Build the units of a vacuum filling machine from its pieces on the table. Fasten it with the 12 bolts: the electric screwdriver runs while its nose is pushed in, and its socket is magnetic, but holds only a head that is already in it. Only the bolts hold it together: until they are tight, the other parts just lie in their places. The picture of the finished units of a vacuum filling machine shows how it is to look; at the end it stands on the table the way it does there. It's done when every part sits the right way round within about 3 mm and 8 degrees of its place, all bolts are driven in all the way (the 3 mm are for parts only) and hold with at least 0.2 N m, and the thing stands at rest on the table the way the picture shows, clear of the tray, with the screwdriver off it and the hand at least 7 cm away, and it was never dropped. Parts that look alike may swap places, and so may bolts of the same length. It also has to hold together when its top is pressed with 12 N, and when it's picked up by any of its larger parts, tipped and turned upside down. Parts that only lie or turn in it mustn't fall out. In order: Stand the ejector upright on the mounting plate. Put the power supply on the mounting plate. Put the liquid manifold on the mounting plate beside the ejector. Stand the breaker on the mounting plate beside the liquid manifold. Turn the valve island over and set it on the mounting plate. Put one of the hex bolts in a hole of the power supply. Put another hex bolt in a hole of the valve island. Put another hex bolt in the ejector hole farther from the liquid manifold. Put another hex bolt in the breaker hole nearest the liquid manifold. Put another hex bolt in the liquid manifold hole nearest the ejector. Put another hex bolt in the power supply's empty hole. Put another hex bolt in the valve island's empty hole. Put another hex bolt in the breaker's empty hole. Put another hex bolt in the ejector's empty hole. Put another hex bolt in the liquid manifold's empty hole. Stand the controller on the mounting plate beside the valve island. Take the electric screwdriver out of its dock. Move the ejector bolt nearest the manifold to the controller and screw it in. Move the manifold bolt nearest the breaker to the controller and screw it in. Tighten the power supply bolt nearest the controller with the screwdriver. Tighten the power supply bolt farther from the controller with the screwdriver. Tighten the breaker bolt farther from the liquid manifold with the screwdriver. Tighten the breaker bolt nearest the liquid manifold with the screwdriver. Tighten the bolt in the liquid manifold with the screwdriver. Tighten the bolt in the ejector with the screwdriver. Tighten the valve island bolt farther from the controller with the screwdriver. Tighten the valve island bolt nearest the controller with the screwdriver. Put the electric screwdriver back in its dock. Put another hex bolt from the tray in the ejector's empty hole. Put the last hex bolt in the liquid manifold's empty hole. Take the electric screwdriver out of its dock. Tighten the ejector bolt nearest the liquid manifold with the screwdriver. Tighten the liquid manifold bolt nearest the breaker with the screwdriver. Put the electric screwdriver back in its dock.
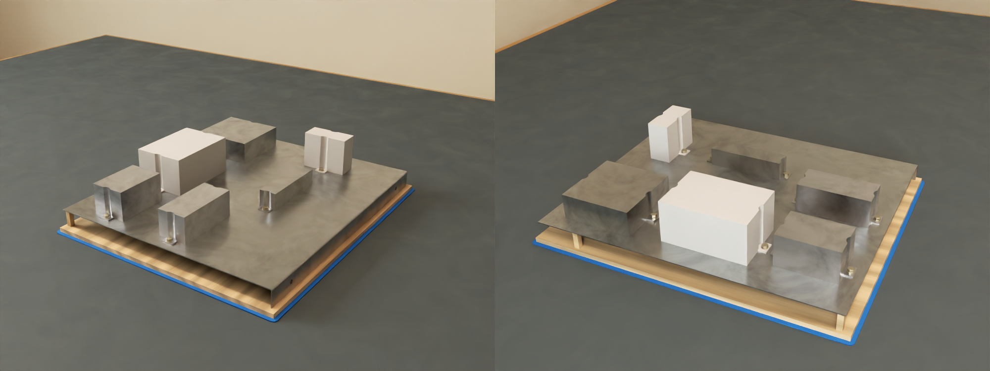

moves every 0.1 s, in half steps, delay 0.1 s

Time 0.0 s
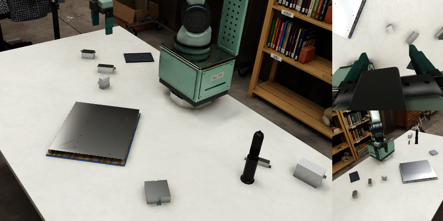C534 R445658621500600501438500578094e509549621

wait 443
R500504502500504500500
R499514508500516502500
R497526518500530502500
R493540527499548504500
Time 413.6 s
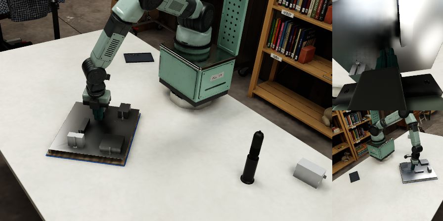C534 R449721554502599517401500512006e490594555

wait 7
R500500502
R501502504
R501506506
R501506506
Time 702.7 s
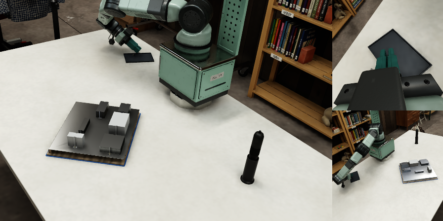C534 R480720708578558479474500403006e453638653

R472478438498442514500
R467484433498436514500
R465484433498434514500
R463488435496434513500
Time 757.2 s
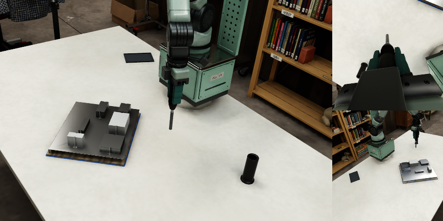C534 R513673522501600499470501595033e511558581

R411508556502526502500
R410508551500526500500
R411508547500526500500
R409510547500528500500
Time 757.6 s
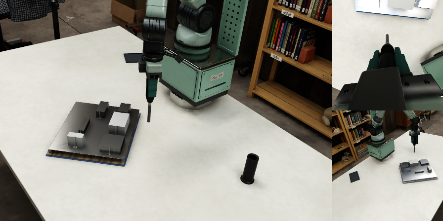C534 R494675533500600499489501599033e505557588

R407510547500528500500
R407510545500526500500
R405510546502526500500
R405510544502526502500
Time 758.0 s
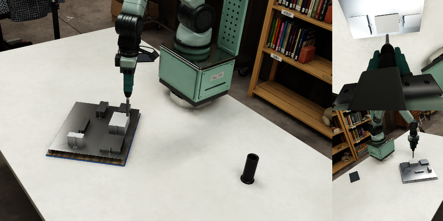C534 R473678544501600500510500599033e497558593

R407510543500524502500
R407512543500524500500e455520523
R416512540500522500500
R442524529500514500500
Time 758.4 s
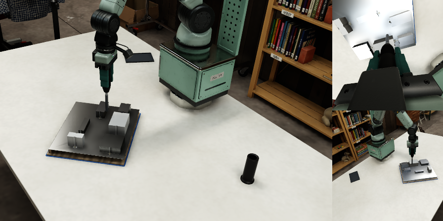C534 R454681553501600500527500596033e488562597

R469538515500508502500
R489540504
R498532500
R500520500
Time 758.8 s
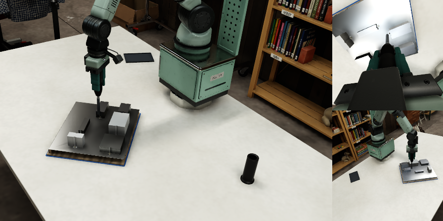C534 R450689555500600500531500595033e483567595

R502506498
hold
hold
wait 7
R499500504500500498500
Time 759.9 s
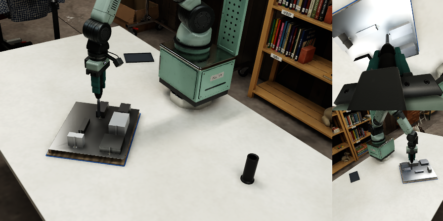C534 R450690555500600500531501595033e483567595

R501502508
R501504508498498498500
R501502508498498498500
R501502508
